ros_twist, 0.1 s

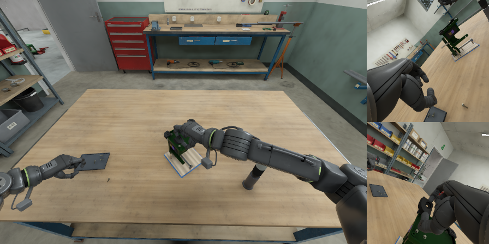R 454 16 275, 23 48 -84, 64 58 51, 13, tips 14 21 90, 15 57 91, 5 38 54, -8 35 48, -18 35 44. L 402 390 163, 33 -28 -90, -69 58 -43, 6, tips 15 -26 91, 15 -53 92, 5 -36 62, -8 -34 55, -18 -33 50. Base. Camera 134 1 670, 72 0 -69, 0 -100 0

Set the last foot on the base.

right_twist: {linear: {x: 0.012, y: -0.007, z: -0.056}, angular: {x: -0.56, y: 0.35, z: -0.18}}
right_gripper: {position: 0.000}
right_thumb: {thumb_x: 0.000, thumb_y: 0.000, thumb_z: 0.000}
right_index: {index_x: 0.000, index_y: 0.000, index_z: 0.000}
right_middle: {middle_x: 0.000, middle_y: 0.000, middle_z: 0.000}
right_ring: {ring_x: 0.000, ring_y: 0.000, ring_z: 0.000}
right_little: {little_x: 0.000, little_y: 0.000, little_z: 0.000}
left_twist: {linear: {x: 0.001, y: -0.004, z: -0.006}, angular: {x: 0.05, y: 0.00, z: -0.01}}
left_gripper: {position: 0.006}
left_thumb: {thumb_x: 0.000, thumb_y: 0.000, thumb_z: 0.000}
left_index: {index_x: 0.000, index_y: 0.000, index_z: 0.000}
left_middle: {middle_x: 0.000, middle_y: 0.000, middle_z: 0.000}
left_ring: {ring_x: 0.000, ring_y: 0.000, ring_z: 0.000}
left_little: {little_x: 0.000, little_y: 0.000, little_z: 0.000}
cmd_vel: {linear: {x: 0.000, y: 0.000}, angular: {z: 0.00}}
